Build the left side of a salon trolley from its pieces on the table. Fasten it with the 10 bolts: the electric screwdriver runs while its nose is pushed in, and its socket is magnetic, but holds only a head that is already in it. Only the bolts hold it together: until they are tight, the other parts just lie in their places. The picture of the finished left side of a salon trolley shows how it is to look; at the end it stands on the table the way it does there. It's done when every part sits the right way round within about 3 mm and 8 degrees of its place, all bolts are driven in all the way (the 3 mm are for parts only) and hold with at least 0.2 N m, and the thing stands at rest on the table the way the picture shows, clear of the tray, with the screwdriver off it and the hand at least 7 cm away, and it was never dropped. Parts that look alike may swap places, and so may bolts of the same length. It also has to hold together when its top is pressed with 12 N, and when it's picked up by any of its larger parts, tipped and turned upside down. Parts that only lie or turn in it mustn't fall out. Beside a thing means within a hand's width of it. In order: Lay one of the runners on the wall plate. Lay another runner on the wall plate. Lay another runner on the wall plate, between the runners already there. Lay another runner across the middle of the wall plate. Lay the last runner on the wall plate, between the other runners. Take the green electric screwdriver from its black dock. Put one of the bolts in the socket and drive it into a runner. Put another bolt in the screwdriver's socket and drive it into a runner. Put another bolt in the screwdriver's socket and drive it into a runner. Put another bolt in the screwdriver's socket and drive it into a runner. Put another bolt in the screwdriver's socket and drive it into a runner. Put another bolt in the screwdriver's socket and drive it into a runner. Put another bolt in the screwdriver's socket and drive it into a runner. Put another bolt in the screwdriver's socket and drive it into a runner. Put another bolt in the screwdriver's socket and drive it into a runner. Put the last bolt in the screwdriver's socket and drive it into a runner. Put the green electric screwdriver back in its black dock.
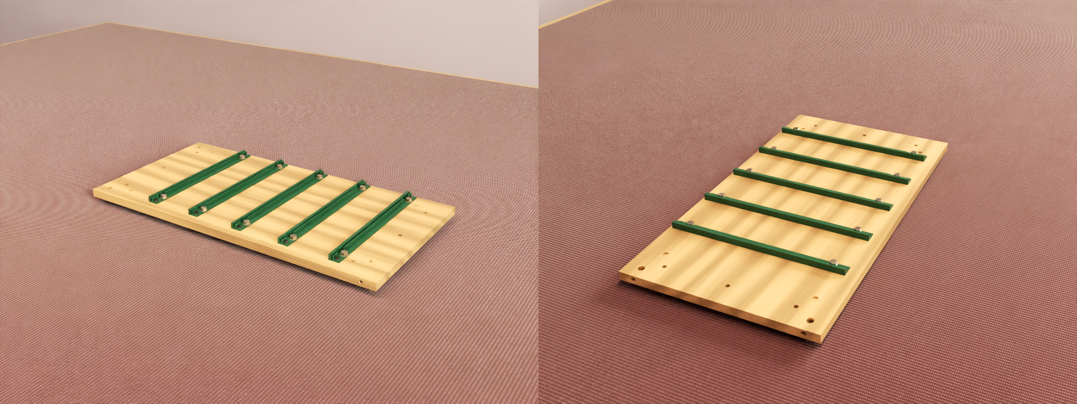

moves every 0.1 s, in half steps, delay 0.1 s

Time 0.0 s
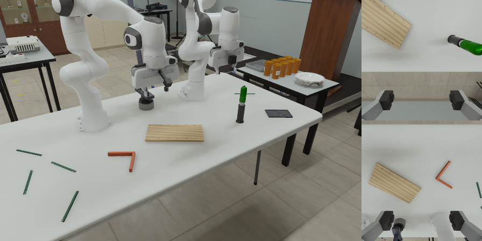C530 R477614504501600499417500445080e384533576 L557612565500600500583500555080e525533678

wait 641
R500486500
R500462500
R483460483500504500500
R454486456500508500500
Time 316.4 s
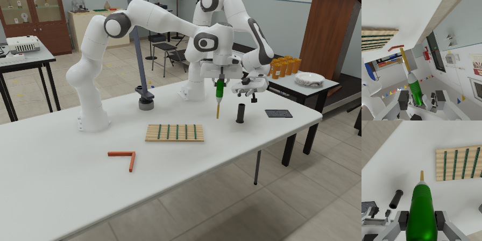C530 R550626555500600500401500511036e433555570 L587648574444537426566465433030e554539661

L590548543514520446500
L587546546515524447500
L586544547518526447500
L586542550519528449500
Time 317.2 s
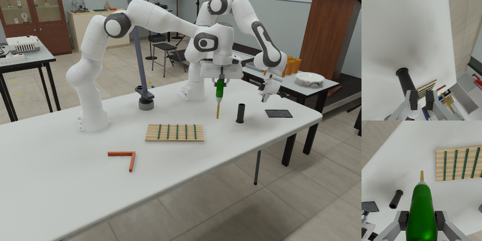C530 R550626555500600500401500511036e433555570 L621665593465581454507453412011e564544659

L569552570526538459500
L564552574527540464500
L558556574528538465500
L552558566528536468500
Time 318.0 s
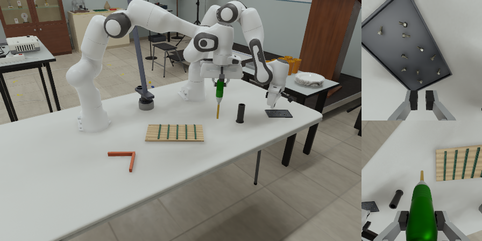C530 R550626555500600500401500511036e433555570 L646689620498600498445497417011e576553652

L503522500
L500508500
hold
hold
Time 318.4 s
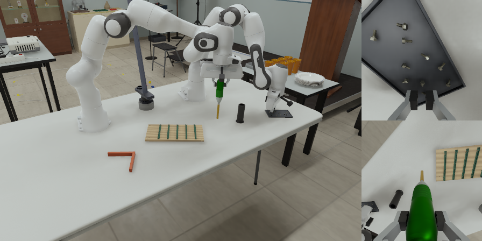C530 R550626555500600500401500511036e433555570 L647694620499600500443499418011e579556650

hold
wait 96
L500502500
L503506497502500499500
L505510496
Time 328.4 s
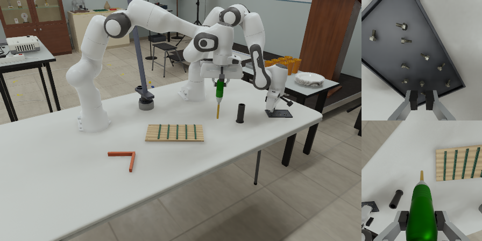C530 R550626555500600500401500511036e433555570 L647695620499600500443500418011e579557650

L503512497
L500510500
L500506500
L500504500500500500497
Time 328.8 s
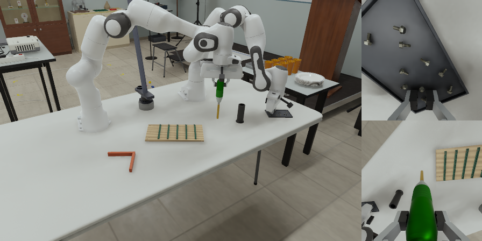C530 R550626555500600500401500511036e433555570 L647697620500600501443500418011e580558649

hold
hold
hold
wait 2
L503500497
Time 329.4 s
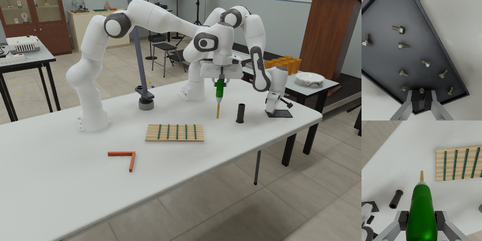C530 R550626555500600500401500511036e433555570 L647697620500600501443500418007e580558649

L508500493
L508500493
hold
L502500499499500498504
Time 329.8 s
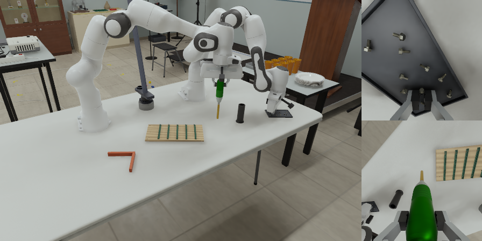C530 R550626555500600500401500511036e433555570 L648697619500600501443500418007e580559649

L500500500
L497500503
L493498504
L493500504
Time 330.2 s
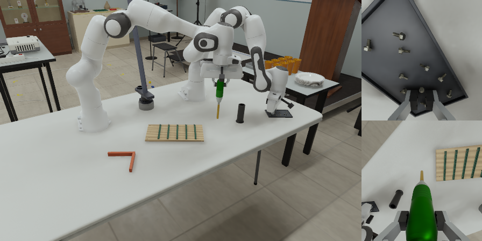C530 R550626555500600500401500511036e433555570 L648697619500600500443500418011e581559649

hold
L498500501
hold
hold
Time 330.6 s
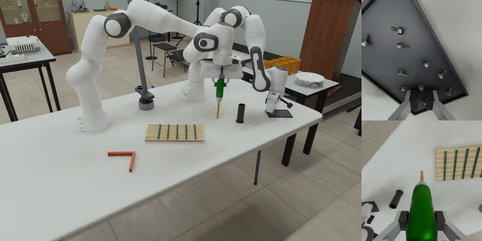C530 R550626555500600500401500511036e433555570 L647697620500600500443500418011e580558649

Le532502568
hold
L504498505500498500500
R500498497 L499498493
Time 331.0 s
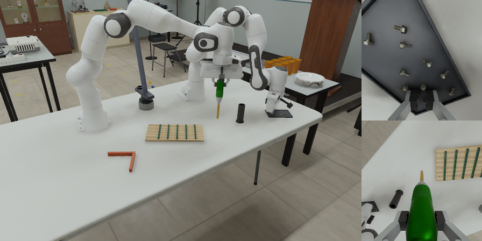C530 R550626555500600500401500511036e433555570 L647697620501600501443501418011e584559657

R501498502500500500500
hold
R500498500 L499500498
hold
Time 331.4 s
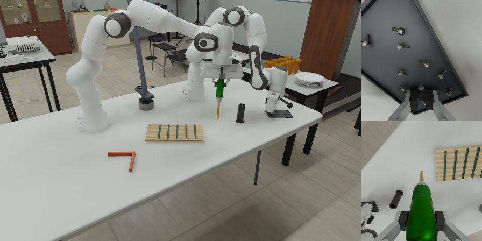C530 R551626555500600500401500511036e433555570 L647697620500600501443500418011e584559657

hold
hold
L502500499
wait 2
L500502500
hold
L500500500500500500497
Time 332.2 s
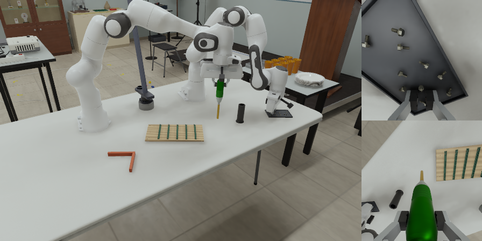C530 R551626555500600500401500511036e433555570 L647697619500600501443500418011e584559657

hold
hold
L500500500500500500497
hold
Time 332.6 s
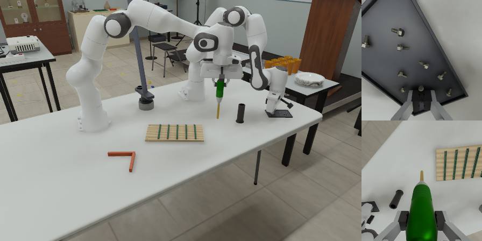C530 R551626555500600500401500511036e433555570 L647697619500600501443500418005e584559657

hold
hold
hold
L500500500500500500508
hold
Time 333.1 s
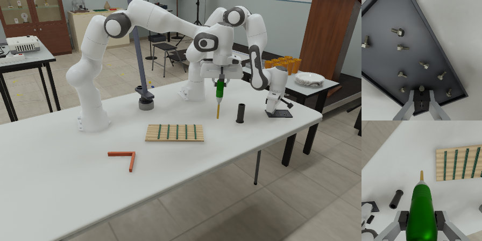C530 R551626555500600500401500511036e433555570 L647697619500600501443500418002e584559657

hold
hold
L500500500500500500508
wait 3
Le513504531
hold
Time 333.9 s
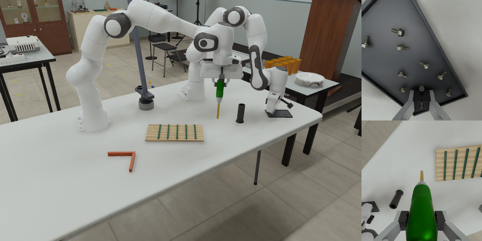C530 R551626555500600500401500511036e433555570 L647697619500600501443500418002e584559657

hold
L499500498
R500496500
L500500500
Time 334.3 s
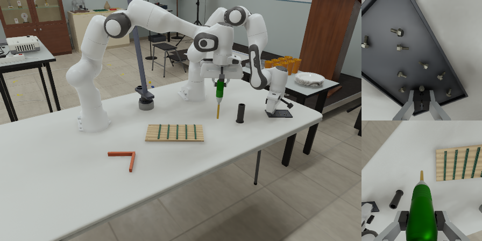C530 R551626555500600500401500511036e433555570 L647697619500600501443501418002e586559661

R499498498
hold
R500498500
hold
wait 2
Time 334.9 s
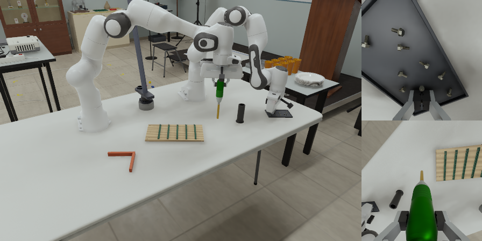C530 R550626555500600500401500511036e433555570 L647697619500600501443500418002e586559661

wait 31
R500496500500490500500 L500484500500498500500
R500492497500478500500 L497462497500494503500
R500490497500464500500 L493448485498480507500
R502488496500452500500 L484456472499460517500
R503484497502444499500 L482468455498448523500
